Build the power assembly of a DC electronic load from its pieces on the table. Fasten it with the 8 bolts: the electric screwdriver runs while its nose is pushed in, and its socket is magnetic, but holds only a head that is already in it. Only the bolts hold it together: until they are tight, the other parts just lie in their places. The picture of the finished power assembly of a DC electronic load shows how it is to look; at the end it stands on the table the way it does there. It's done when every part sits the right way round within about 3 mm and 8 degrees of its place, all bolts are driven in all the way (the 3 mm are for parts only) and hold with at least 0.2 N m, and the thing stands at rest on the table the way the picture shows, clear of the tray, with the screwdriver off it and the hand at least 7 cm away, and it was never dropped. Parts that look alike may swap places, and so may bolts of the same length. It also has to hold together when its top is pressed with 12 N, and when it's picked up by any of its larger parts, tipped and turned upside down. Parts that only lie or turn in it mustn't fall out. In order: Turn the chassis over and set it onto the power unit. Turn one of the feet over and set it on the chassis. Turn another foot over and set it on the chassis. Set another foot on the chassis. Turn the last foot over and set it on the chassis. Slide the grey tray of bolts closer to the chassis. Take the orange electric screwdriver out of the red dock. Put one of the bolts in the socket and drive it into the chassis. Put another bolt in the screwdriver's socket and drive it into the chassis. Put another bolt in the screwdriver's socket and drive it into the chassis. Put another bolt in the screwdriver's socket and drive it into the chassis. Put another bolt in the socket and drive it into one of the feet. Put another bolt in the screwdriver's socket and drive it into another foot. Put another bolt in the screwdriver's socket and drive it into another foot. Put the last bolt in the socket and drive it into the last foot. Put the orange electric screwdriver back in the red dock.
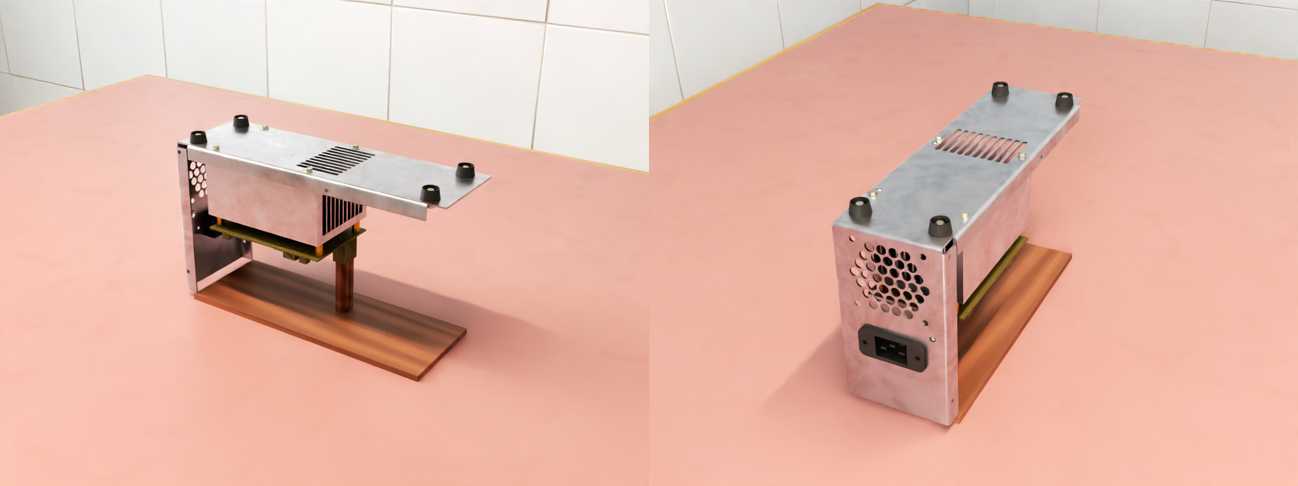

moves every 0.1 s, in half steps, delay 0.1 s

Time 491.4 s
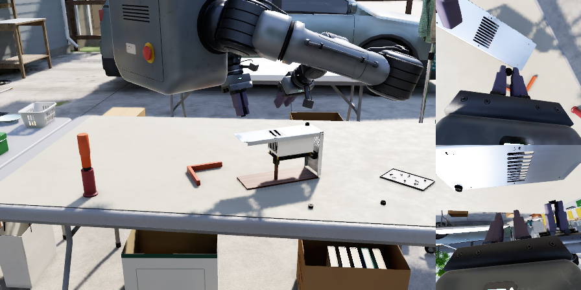C520 R550597598470573561410499456024e593549485 L517605594517596476420499440014e463522668

R529524468459510481500 L488532474529498522500e625462423
R526522472459510481500e509456568 L492534483519500513500e582480439
R525524467459510483500e507440570 L492530490510500509500e545490460
R527518468460508486500e501424568 L497518497e522488479
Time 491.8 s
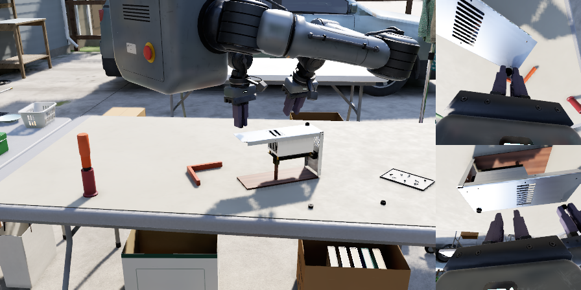C520 R557603590485591537407500463024e595540497 L514613589500600499420500440014e491516653

R529520468460508486500e493432568 L500514500
R524520471466508487500e488444563
R517518475471506491500e487456550 L498502499
R513510483479504494500
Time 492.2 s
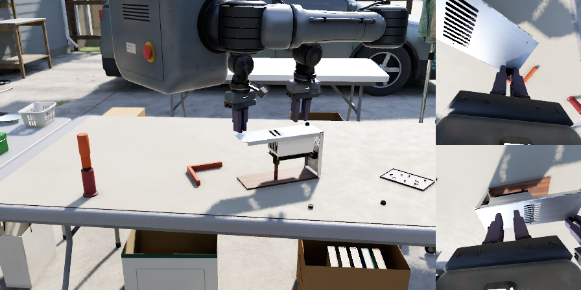C520 R563607584497599511405500469024e594526511 L514615588499600501420499440014e494514650

R509504490488504497500e493482521
R503498497
R501500498498500499500
hold
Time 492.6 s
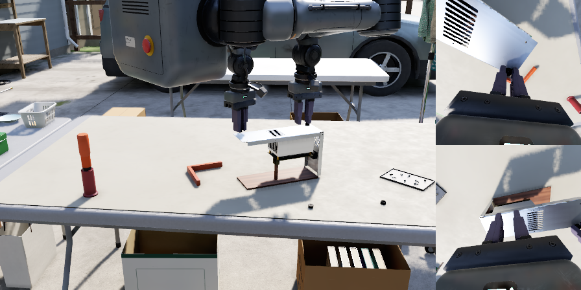C520 R565608581500600501404500471024e592521516 L514615588499600500420499440014e494513650

hold
hold
hold
hold
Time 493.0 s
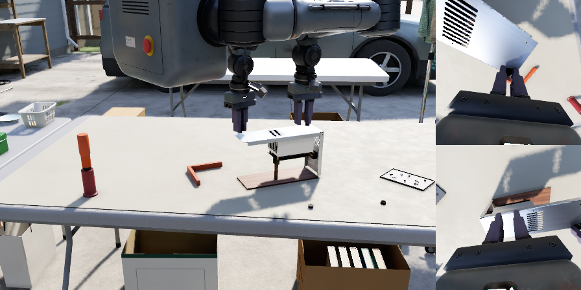C520 R565608581500600500404500471024e592521517 L514616588499600500420499440014e494514650

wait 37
L501504498
L501508498
L501508498
L501506498
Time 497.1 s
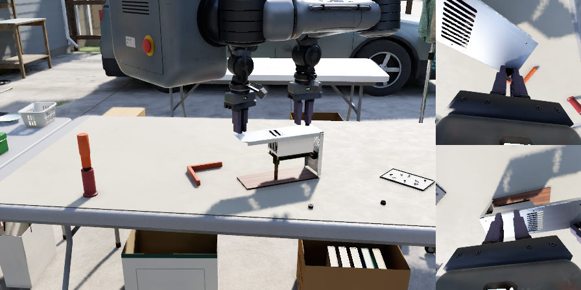C520 R565608581500600500404500471024e592521517 L514616588499600500420499440014e495514650

L501504498
L500504500
hold
hold
hold
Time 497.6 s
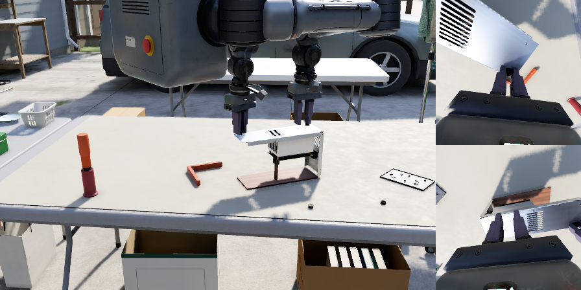C520 R565608581500600500404500471024e592521517 L514617588499600500420499440014e495515650

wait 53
L500504500500500500514
L500504500500500500510
hold
hold
hold
hold
hold
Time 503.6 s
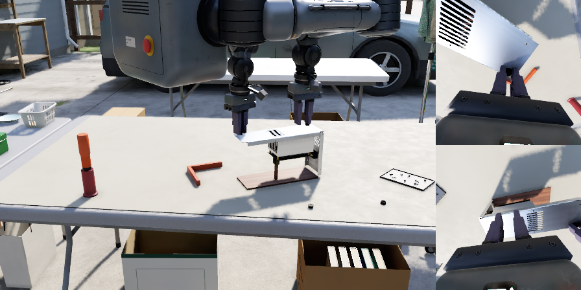C520 R565608581500600500404500471024e592521517 L514617588499600500420499440014e495515650

hold
R502500501
R507506496500504500500e501492496 L500496500
R515514489500508500500e503484490 L500490500
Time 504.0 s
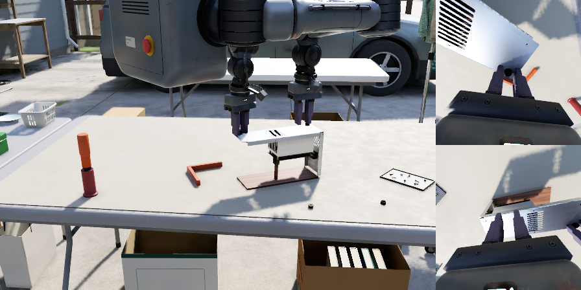C520 R565609580500600500404500472024e592520517 L514617588499600500420499440024e495515649

R532524479500516500500e507478479 L501482498e498488501
R548534467500522500504e511486466 L499476498
R559540455500528500500 L499468498
R568544452500534500500 L502462501
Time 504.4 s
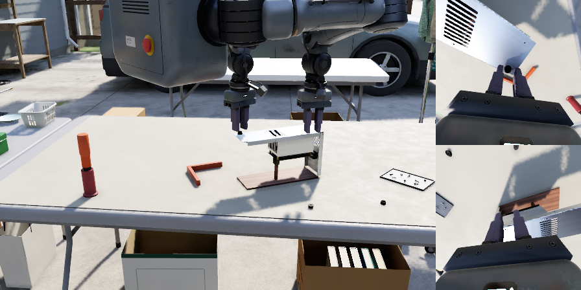C520 R573615575500600500401500485024e594518513 L514613587499600500420499440024e495513650

R576550447500538500500 L501470502
R577552443500538500500 L500480500
R576552445501536498500e505520448 L501490498
R576550445501536498500 L500496500
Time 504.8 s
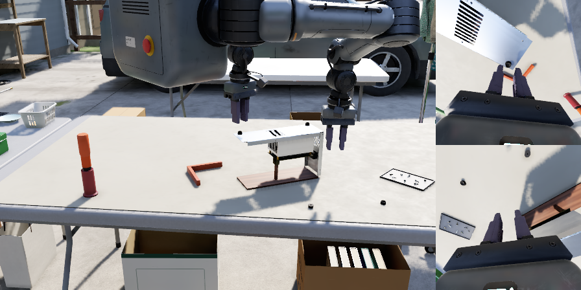C520 R590626563499600500401499514028e596524500 L514607588499600500420500440024e493508650

R576550447500536500500
R575552449500536500500
R573552449500536500500
R571550448501536498500
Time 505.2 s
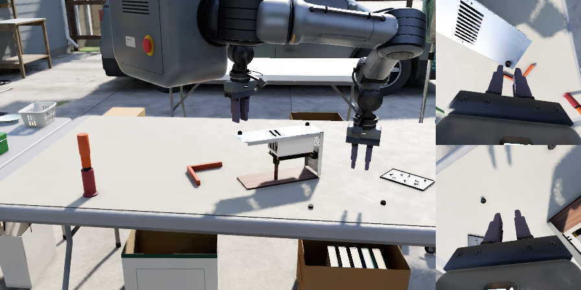C520 R607637551499600500409500541028e596529491 L514607588499600500420499440024e493508650

R563552456501530498500e497522489
R550556465500524500500
R533552477500518500500
R518546488501510498500
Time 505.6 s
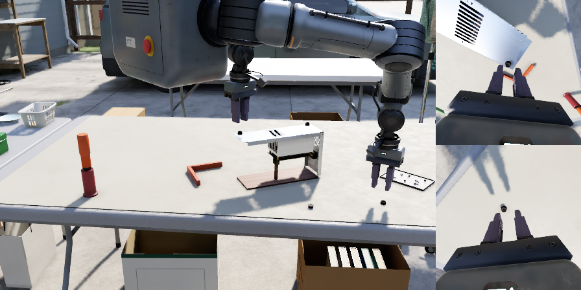C520 R619649542499600500420500559028e596535488 L514607588499600501420499440024e493508650

R507534496501504498500
R502522501
R500510500
hold
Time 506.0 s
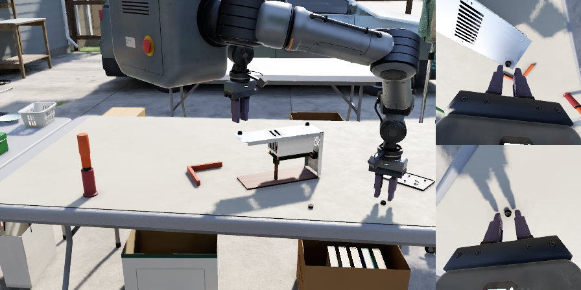C520 R621656541500600500421500562028e594540490 L514607588499600501420499440024e493508650

hold
R500500500
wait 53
R500502500
R500506500
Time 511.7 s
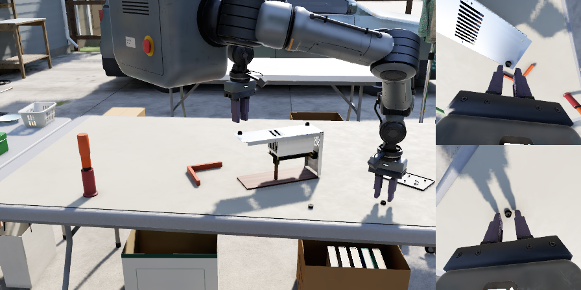C520 R621656541500600500421500562028e594540490 L514607588499600500420499440024e493508650

R499510502
R500514500
R500516500
R500514500
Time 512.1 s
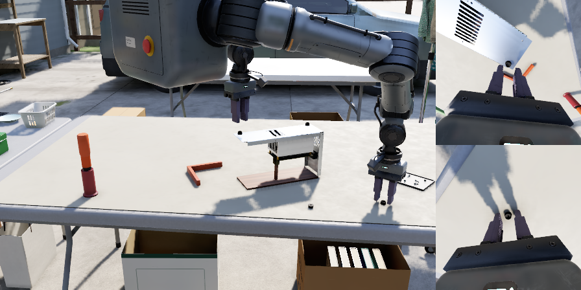C520 R621658541500600500421500562028e594542491 L514607588499600501420499440024e493508650

R500508500
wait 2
R501500498500500500472
hold
R500500500
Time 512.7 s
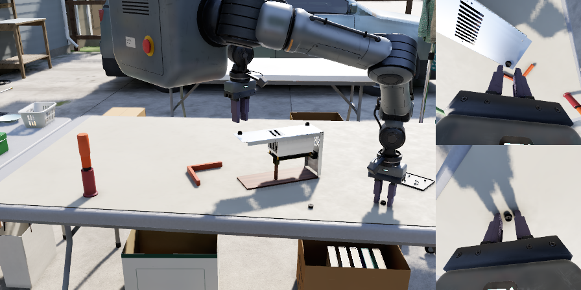C520 R621660541500600500421500562028e594543491 L514607588499600500420499440024e493508650

hold
hold
hold
hold
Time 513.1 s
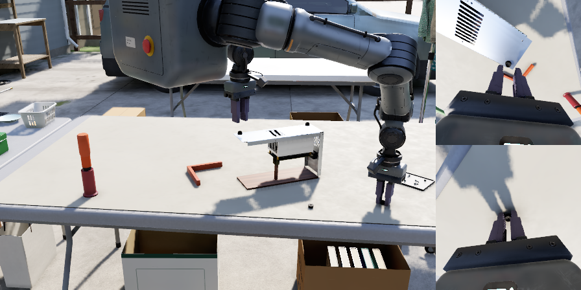C520 R621660541500600500421500562015e594543491 L514607588499600500420499440024e493508650

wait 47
R500496500
R500490500
R497478503500498500500
R491466510500496500500
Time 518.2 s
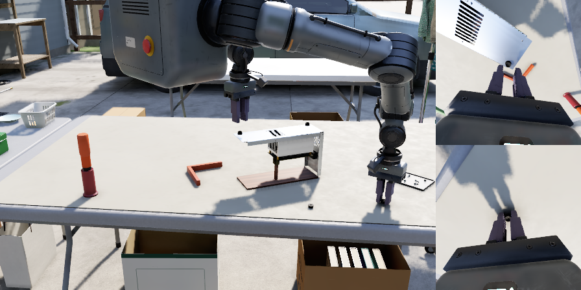C520 R620657541500600500421500561015e594541490 L514607588499600500420499440024e493508650

R482454522500490500500e506468500
R471446534500484500500
R461442548499478502500
R450444557499474502500
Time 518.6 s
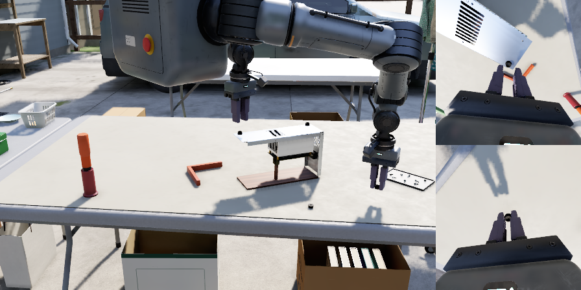C520 R614646548500600500414500552015e596535491 L514607588499600500420499440024e493508650

R446444567500472500500
R445446570500470500500e503470546
R445448568499470502500
R445446568498470499500
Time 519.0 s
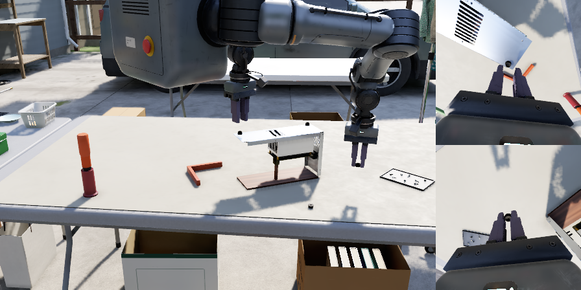C520 R604635562500600500406500534015e596530497 L514607588499600500420499440024e493508650

R445444568500470500500
R445448568499470502500
R446448567500470500500e486468562
R445448568500472500500
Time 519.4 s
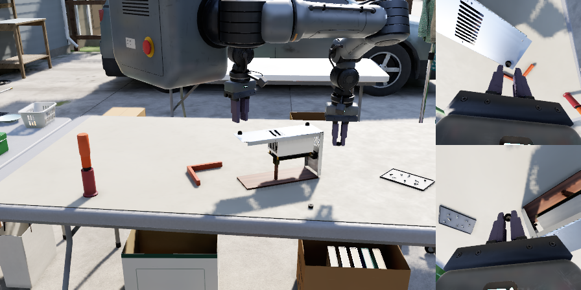C520 R592623577500600500401500511015e594524509 L514607588499600500420499440024e493508650

R450454566500474500500
R455470553500476500500e480478553
R467482539500482500500e483474543 Le496500501
R481500524500490500500
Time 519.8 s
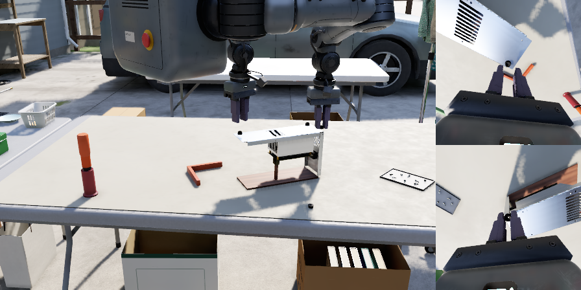C520 R581614590500600500400500492015e590518522 L514607588499600500420499440024e494507650

R489510510500494500500e492496514
R497508503
R502510501
hold
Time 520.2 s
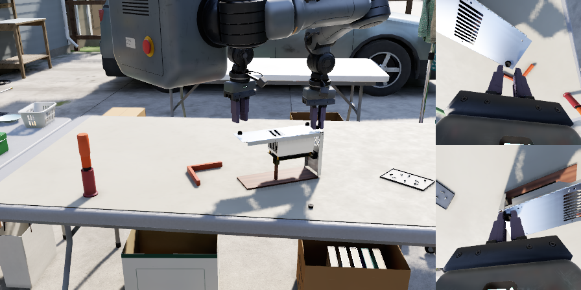C520 R579616592500600500401500488015e588516526 L514607588499600500420499440024e493508650

hold
hold
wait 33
R501504498
R501506498
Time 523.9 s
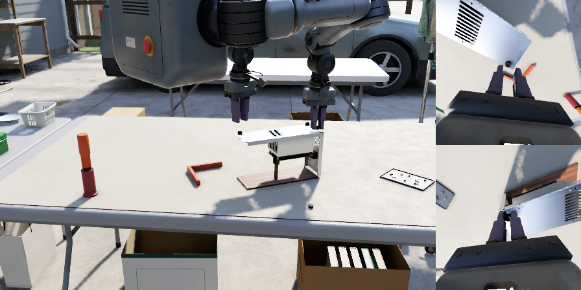C520 R579617592500600500401500488015e588516527 L514607588499600500420499440024e493508650

R501506498
R501506498
hold
R500502500
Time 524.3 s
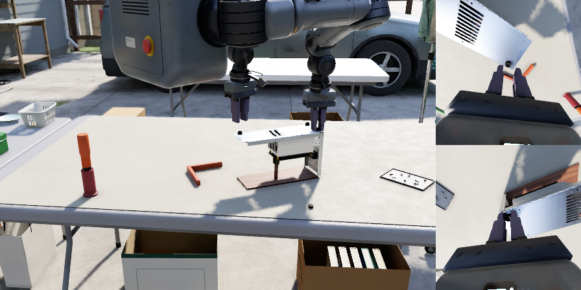C520 R579618592500600500401500488015e588517526 L514607588499600500420499440024e493508650

hold
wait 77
R501500498500500500514
R501500498500500500509
hold
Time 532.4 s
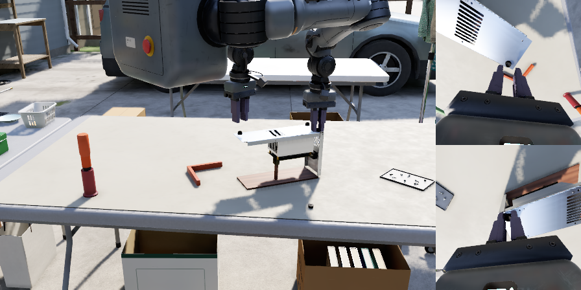C520 R579618592500600500401500488015e588517526 L514607588499600500420499440024e493508650

hold
hold
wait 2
R500496500
R500490500
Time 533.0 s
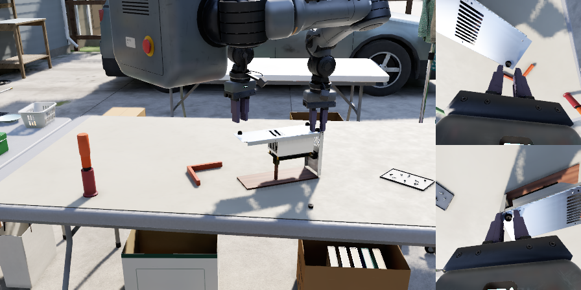C520 R579618592500600500401500488024e588517526 L514607588499600500420499440024e493508650

R501486496
R500484492
R495490478500504500500
R489502462500506500500
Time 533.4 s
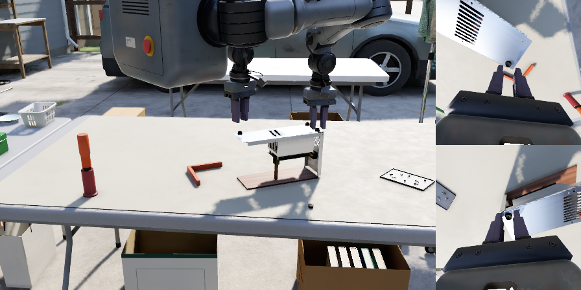C520 R579615591500600500401500488024e589516525 L514607588499600500420499440024e493508650

R485520447499508502500
R480536433499510502505
R480546425500510500500e517520449
R481548423500510500503
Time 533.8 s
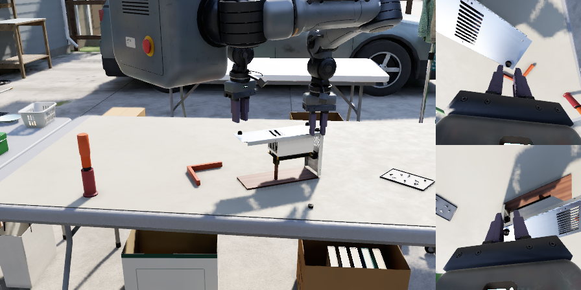C520 R576619579500600500400500494024e593518516 L514607588499600500420499440024e493508650

R481550423500510500500
R477552422500510500500
R474550423500512500500
R478550424500512500500
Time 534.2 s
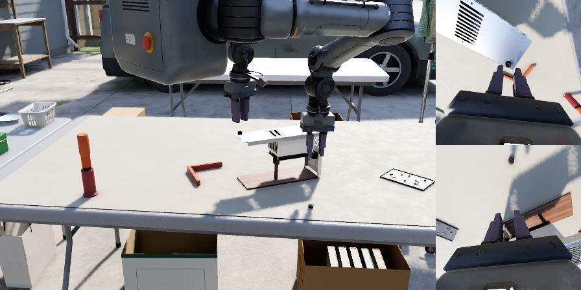C520 R572630562500600500400500502027e595524504 L514607588499600500420499440024e493508650

R482552427500510500500e502526451
R484552428500510500500
R485554438500508500500
R486554449500506500504
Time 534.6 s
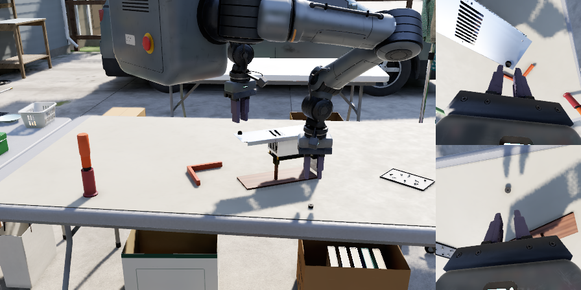C520 R567642546500600500401500511027e596531492 L514607588499600500420499440024e493508650

R492552467500506500500
R496546483
R500534494
R501522498500500500497e500508506
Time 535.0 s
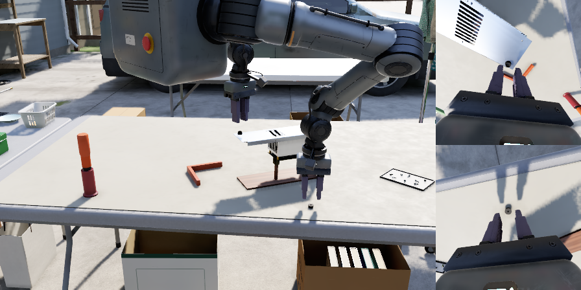C520 R565654537500600500401500515031e594539487 L514607588499600500420499440024e493508650

R502510501
hold
R500500500500500500507
R500500500
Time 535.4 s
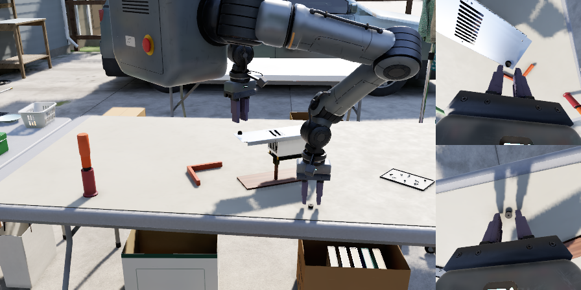C520 R565656537500600500401500515031e595539488 L514607588499600501420499440024e493508650

hold
hold
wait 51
R500502500
R500506500
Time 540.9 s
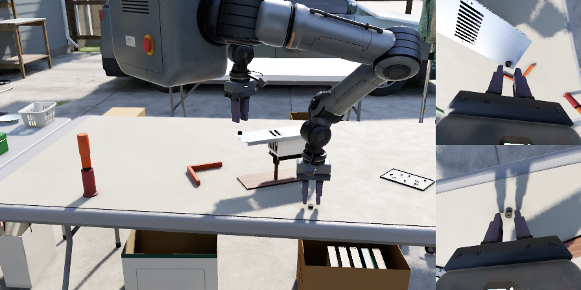C520 R565656537500600500401500515028e595539488 L514607588499600500420499440024e493508650

R500510500
R500512500
R498512499
R498508499e498512493
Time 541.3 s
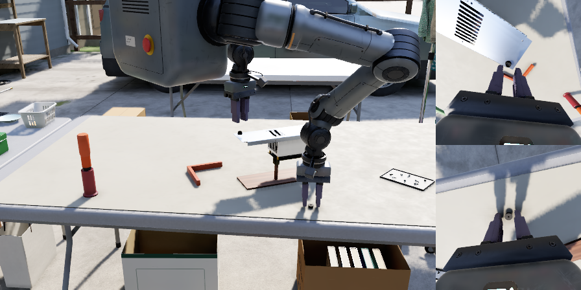C520 R565658537500600500401500515028e594540489 L514607588499600500420499440024e493508650

R500504500
hold
hold
R500500500500500500472
hold
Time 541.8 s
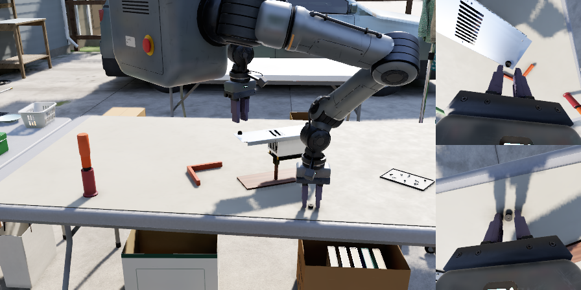C520 R565659537500600500401500515028e594542488 L514607588499600500420499440024e493508650

hold
hold
hold
hold
hold
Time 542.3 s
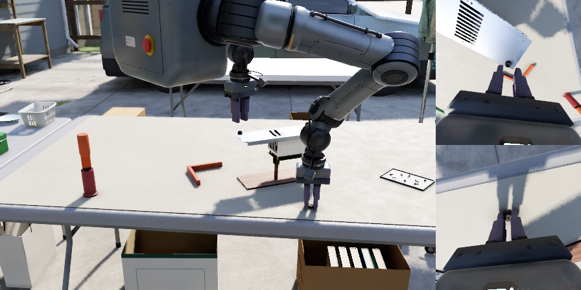C520 R565659537500600500401500515015e594542488 L514607588499600500420499440024e493508650

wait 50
R500498500 L502500499498500499500
R500492500 L509496498495502497500
R499482502502500501500 L519492497488504491500
R501466504506498500500 L531488493481508485500
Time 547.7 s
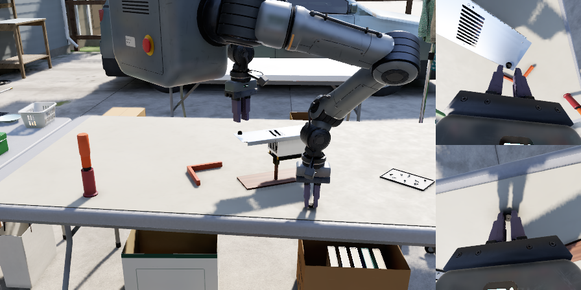C520 R565658537500600500401500515015e594542488 L515606587501600497419499441024e492508651

R502452509513498499500 L542482490472512480500
R504440517521496497500 L551476488464514478500
R503432528532494496500 L557472488460514477503e420526547
R504428532542492496500e485468397 L557470486458516477500
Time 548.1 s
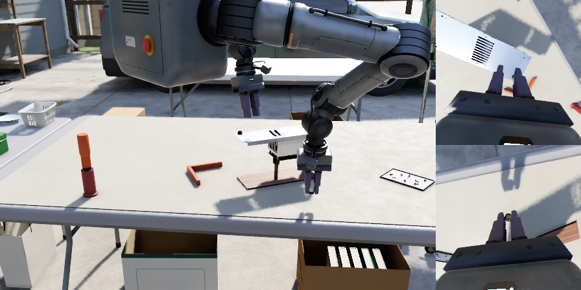C520 R566645542502599517401500511015e594535474 L527601585516594470414499450024e475513663

R504422534549492496500 L558470484457516476500
R506418539552492497500 L559470486457516476500
R503422538554492498500 L554472489456516478503
R503416538554492498500 L552468489454516480496
